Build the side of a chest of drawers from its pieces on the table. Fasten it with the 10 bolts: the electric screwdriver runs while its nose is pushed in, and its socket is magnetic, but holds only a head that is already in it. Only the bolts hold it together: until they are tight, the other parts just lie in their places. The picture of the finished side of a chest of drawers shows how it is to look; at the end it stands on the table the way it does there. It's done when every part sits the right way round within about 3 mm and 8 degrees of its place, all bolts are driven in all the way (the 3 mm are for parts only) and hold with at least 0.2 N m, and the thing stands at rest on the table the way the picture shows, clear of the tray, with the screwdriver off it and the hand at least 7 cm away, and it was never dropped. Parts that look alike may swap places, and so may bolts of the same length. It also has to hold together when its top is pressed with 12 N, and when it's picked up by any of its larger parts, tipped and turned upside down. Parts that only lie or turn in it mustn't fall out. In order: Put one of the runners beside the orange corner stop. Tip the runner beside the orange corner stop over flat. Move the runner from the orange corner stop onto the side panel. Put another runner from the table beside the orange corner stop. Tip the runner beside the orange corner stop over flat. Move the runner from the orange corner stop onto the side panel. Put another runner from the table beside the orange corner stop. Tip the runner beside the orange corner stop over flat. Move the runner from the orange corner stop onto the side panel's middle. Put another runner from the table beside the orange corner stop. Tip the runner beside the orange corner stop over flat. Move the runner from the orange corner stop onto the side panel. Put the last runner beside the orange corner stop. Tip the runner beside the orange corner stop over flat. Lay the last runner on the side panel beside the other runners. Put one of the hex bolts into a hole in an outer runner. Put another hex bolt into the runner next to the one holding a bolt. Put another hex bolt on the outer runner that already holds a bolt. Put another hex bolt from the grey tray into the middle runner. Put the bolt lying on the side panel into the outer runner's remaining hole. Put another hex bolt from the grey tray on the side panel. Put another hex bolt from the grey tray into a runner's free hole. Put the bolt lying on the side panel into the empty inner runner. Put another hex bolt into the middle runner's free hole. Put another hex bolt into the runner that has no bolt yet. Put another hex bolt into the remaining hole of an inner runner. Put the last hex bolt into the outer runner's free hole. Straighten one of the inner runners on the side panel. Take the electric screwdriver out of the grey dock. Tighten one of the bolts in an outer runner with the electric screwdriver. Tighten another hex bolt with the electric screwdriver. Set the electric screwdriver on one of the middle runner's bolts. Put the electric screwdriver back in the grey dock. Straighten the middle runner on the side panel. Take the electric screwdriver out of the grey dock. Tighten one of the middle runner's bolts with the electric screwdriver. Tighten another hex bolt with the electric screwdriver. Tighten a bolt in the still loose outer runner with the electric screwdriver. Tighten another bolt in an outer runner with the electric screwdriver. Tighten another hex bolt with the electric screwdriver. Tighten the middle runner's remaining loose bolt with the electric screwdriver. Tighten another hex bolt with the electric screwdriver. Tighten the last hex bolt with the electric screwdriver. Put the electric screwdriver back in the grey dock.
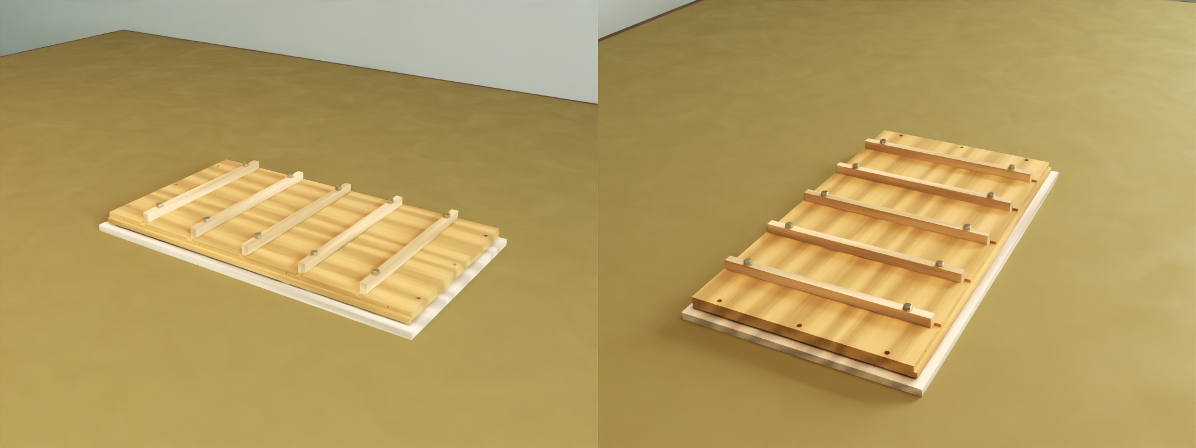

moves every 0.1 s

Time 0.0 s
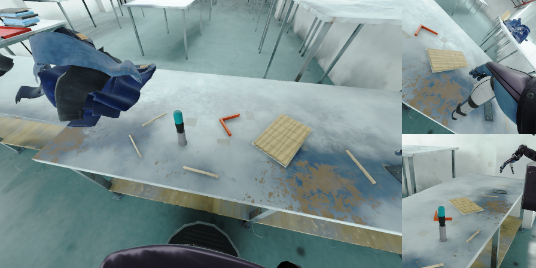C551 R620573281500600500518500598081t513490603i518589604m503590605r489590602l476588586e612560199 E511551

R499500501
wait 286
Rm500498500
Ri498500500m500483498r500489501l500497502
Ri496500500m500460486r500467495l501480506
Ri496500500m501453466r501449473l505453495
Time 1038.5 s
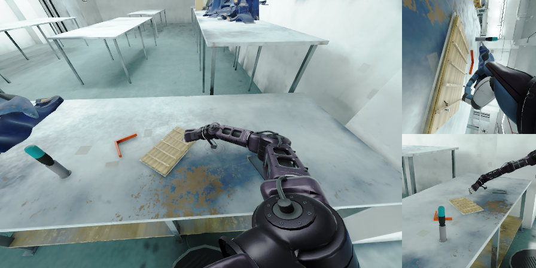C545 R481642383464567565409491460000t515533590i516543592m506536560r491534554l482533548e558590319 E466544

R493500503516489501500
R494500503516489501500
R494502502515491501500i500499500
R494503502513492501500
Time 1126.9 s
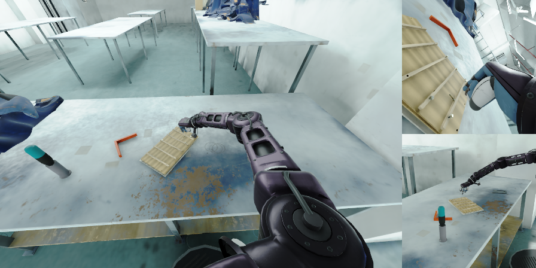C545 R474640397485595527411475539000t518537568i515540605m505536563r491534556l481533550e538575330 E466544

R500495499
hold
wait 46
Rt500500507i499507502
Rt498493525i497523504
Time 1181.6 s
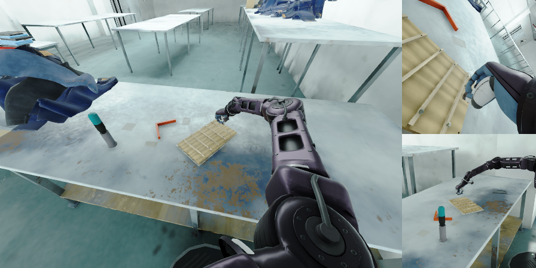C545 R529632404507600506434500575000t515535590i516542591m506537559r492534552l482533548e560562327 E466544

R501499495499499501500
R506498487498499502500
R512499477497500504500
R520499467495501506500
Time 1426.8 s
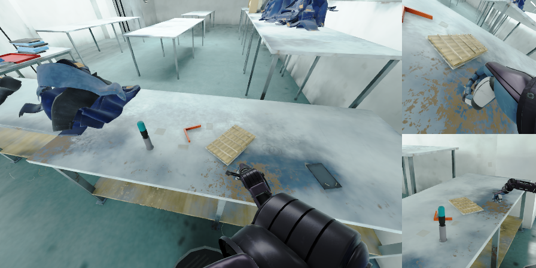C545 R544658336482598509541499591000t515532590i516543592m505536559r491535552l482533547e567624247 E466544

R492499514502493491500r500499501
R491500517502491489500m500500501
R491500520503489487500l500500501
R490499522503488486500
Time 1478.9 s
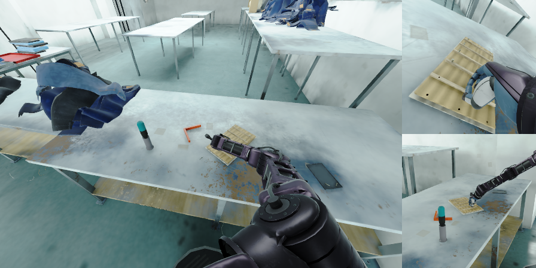C545 R532668384486598516578501563000t515534587i516546588m506536560r492534554l482533549e559601312 E466544

R500508499l500500501
R500506499i499502501
R500504499
R500502499
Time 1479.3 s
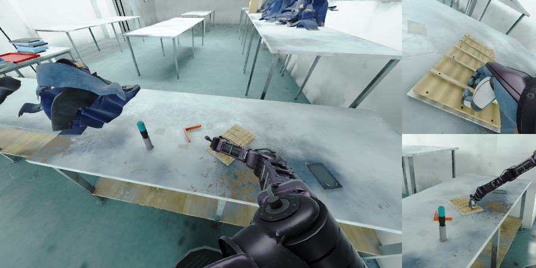C545 R532671384486598517578501562004t515527590i515552591m505536562r492534556l482533550e557602312 E466544

hold
hold
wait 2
Rt500506500i501496500
hold
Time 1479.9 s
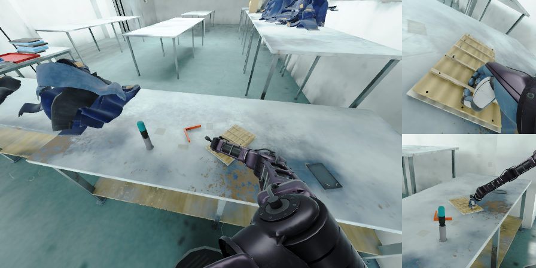C545 R532671384486598517578501562004t515527590i515552591m505536562r492534556l482533550e557602312 E466544

Ri500495500
Rt500503500i500495500
Rt500499499i500499499
Rt500501499i500499499m500500498r500500498l500500499
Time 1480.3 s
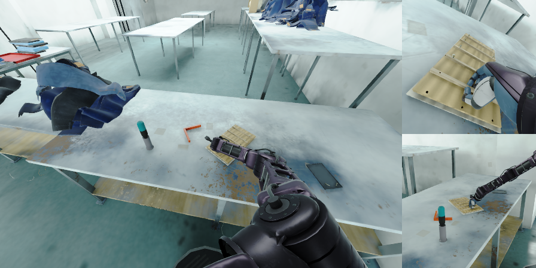C545 R532671384486598517578501562000t515532591i515547592m505536562r492534556l482533550e557602312 E466544

R499500499t500502499i500498499l500500498
Rm500500497r500500498
Rr500500498l500500498
Rm500500498r500501498
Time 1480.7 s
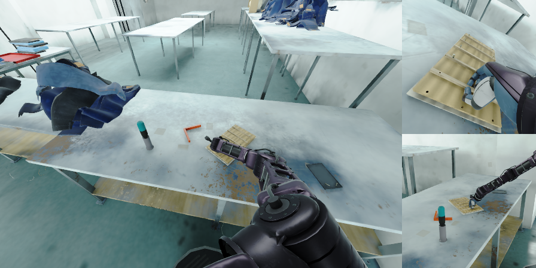C545 R532671384486598517578501562000t515532590i515547592m505536559r492534553l482533547e557602312 E466544

hold
hold
hold
R500499500t500500499i500500499m500500501r500500501l500500501
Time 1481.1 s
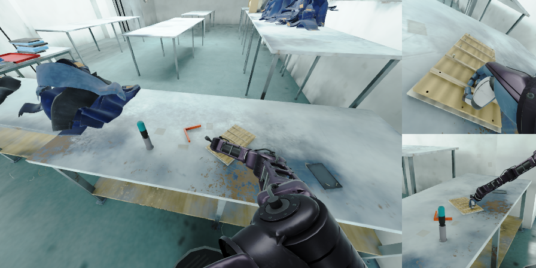C545 R532671384486598517578501562000t515532590i516546592m505536558r492535552l482533547e557602312 E466544

Rt500498500i500502500m500500503r500499503l500500502
Rt500497500i500503500m500500504r500499503l500500503
R500499500
Rr500500501
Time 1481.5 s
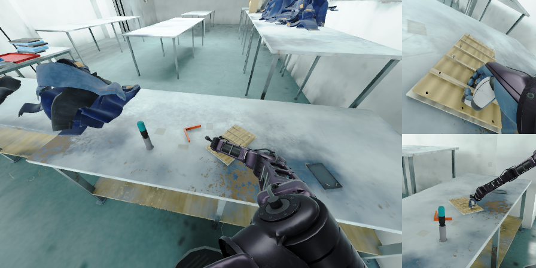C545 R532671385486598517578501562000t515530590i516549591m505536562r492534555l482533550e557602312 E466544

hold
hold
hold
hold
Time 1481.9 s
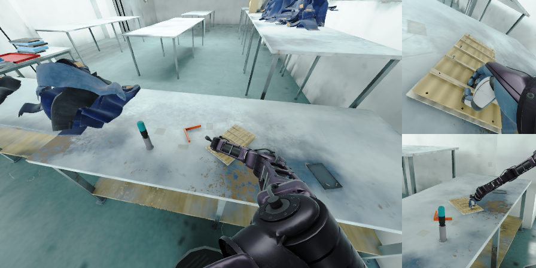C545 R532671385486598517578501562001t515529590i516549592m505536562r492534555l482533550e557602312 E466544

hold
hold
hold
hold
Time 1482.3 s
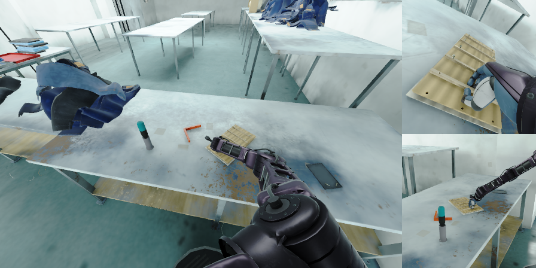C545 R532671385486598517578501562001t515529590i516549592m505536562r492534555l482533550e557602312 E466544

hold
hold
Rt500498500i499502500
hold
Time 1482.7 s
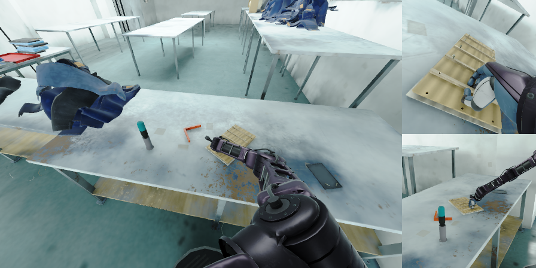C545 R532671385486598517578501562002t515529590i515550592m505536562r492534555l482533550e557602312 E466544

hold
Ri500501500
R500498499
R500495500
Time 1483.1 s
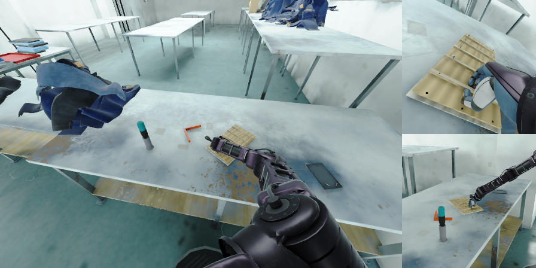C545 R532671385486598517578501562004t515527590i515552592m505536562r492534555l482533550e557602312 E466544

R500490500
R499485500501499500500e507491503
R498481499500498500500
R497479498500497500500
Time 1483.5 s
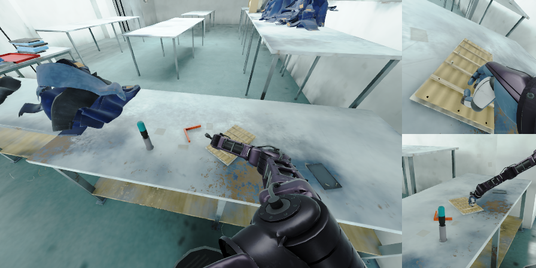C545 R532665385486598517577500564004t515527590i515552592m505536562r492534555l482533550e560599313 E466544

R498478498500497500500
R499481498500498500500
R499487498500498500500
R500493499
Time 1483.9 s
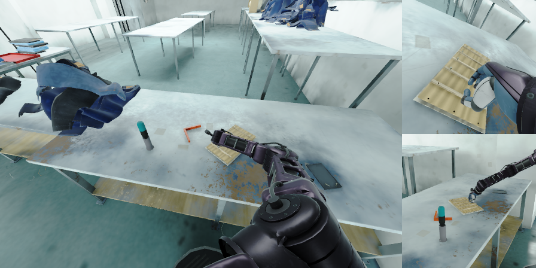C545 R531658385485597517575500566004t515527590i515552592m505536562r492534555l482533550e564596313 E466544

hold
hold
hold
hold
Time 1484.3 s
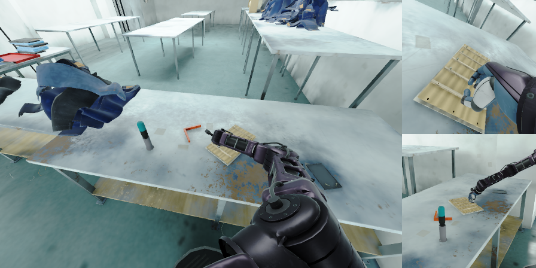C545 R531658385485598516575500566004t515527590i515552592m505536562r492534555l482533550e564596313 E466544

hold
hold
hold
hold
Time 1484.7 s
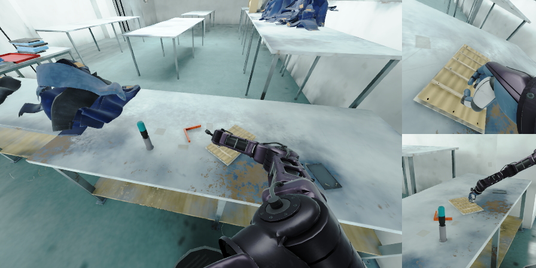C545 R531658385485598516575500566004t515527590i515552592m505536562r492534555l482533550e564596313 E466544

hold
hold
hold
hold
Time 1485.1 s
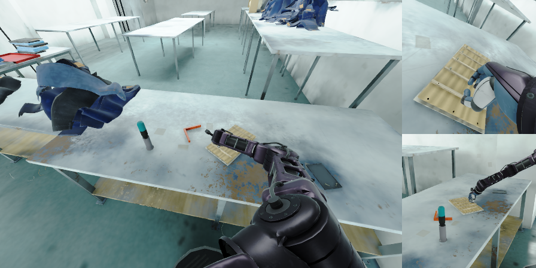C545 R531658385485598516575500566004t515527590i515552592m505536562r492534555l482533550e564596313 E466544

hold
hold
hold
hold
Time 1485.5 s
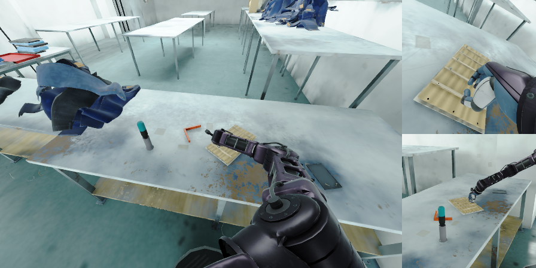C545 R531658385485598516575500566004t515527590i515552592m505536562r492534555l482533550e564596313 E466544

hold
hold
hold
hold
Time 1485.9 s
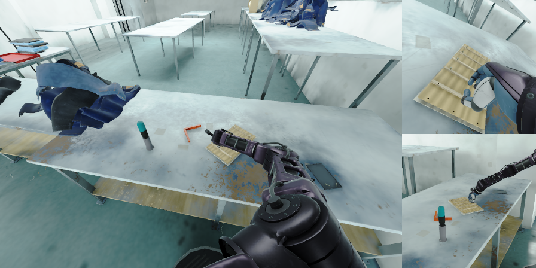C545 R531658385485598516575500566004t515527590i515552592m505536562r492534555l482533550e564596313 E466544

hold
hold
hold
hold
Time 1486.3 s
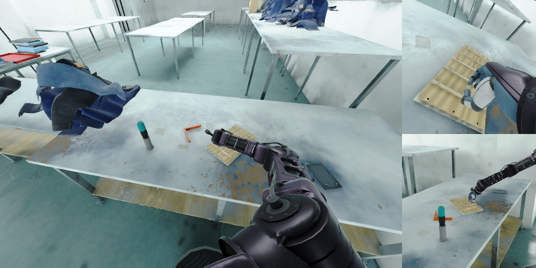C545 R531658385485598516575500566004t515527590i515552592m505536562r492534555l482533550e564596313 E466544

hold
hold
hold
hold
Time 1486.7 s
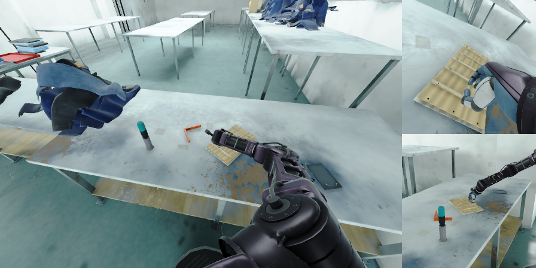C545 R531658385485598516575500566004t515527590i515552592m505536562r492534555l482533550e564596313 E466544

hold
hold
hold
hold
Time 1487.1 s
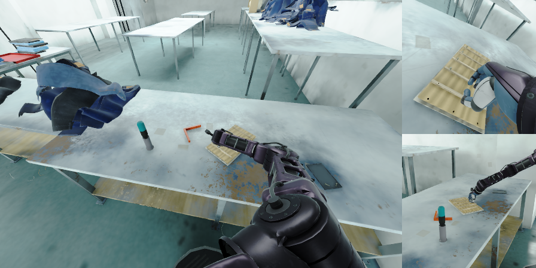C545 R531658385485598516575500566004t515527590i515552592m505536562r492534555l482533550e564596313 E466544

hold
hold
hold
hold
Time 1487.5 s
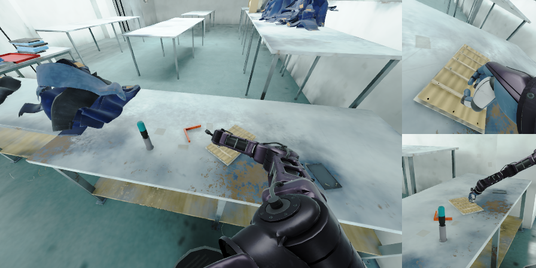C545 R531658385485598516575500566004t515527590i515552592m505536562r492534555l482533550e564596313 E466544

hold
hold
hold
hold
B498495503
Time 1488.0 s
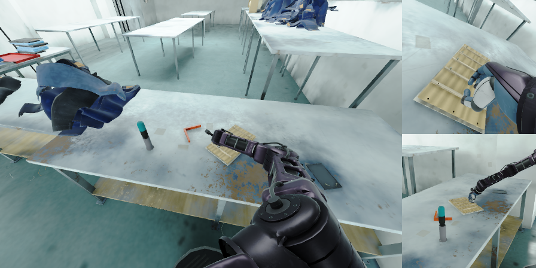C545 R532658385485598516575500566004t515527590i515552592m505536562r492534555l482533550e564596313 E466544

B492484509
B485471517
B480461523
B478455527
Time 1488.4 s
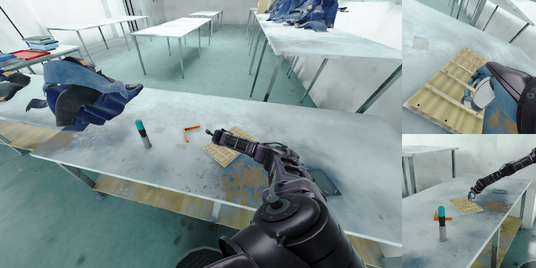C545 R532658385485598516575500566004t515527590i515552592m505536562r492534555l482533550e565596313 E466544

B478454527
B480458525
B484468520
B490480513
